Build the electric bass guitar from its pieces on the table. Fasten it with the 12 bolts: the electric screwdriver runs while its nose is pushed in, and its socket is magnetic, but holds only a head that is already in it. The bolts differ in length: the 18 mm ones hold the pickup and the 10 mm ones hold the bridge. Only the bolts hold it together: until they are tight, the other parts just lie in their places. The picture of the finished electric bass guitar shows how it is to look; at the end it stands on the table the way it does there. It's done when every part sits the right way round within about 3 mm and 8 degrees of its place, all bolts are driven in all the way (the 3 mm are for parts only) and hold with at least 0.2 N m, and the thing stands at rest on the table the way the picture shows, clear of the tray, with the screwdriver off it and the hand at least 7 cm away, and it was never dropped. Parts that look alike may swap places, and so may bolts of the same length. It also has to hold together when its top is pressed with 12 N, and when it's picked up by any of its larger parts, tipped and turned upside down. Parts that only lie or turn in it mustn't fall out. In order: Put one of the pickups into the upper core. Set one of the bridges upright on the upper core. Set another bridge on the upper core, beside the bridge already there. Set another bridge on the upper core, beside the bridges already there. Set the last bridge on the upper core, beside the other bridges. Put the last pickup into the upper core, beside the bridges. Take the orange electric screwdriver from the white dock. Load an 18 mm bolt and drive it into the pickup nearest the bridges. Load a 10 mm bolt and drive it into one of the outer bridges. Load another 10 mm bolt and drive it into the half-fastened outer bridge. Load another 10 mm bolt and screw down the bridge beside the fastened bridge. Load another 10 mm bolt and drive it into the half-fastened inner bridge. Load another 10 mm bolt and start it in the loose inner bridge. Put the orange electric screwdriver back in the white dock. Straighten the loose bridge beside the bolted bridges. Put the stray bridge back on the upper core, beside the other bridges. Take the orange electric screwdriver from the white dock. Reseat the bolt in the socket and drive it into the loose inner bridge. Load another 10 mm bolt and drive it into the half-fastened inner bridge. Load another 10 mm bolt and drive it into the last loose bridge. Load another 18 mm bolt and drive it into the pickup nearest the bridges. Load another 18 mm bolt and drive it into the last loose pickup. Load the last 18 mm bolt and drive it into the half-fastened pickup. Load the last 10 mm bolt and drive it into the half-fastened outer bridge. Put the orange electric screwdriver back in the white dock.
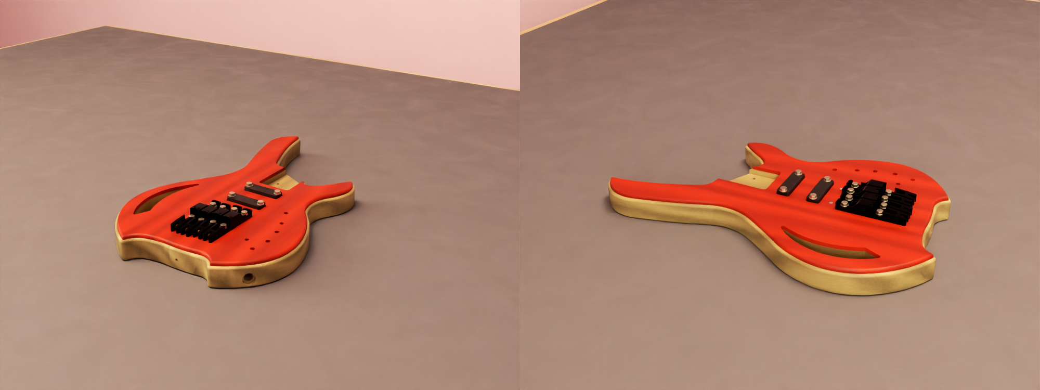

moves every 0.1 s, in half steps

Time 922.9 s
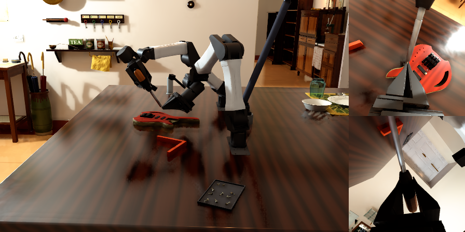C517 R474583616528517406584448516029 L490612626431569478467497594001

R508498498 L496492499
R506490499498496499500 L494490498501498506500
R503484499497496501500 L496490499500498507500
R501484498 L496492499501500506500
hold
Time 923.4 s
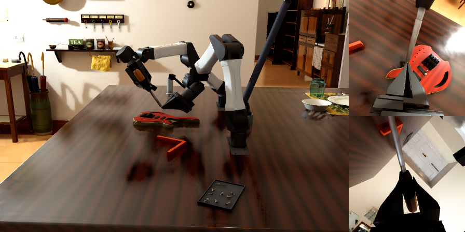C517 R474583616528517406584448515029 L490611625430568477467497594001

R504492501
L500500500500500500500
hold
L500500500
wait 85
L500500500500500500523
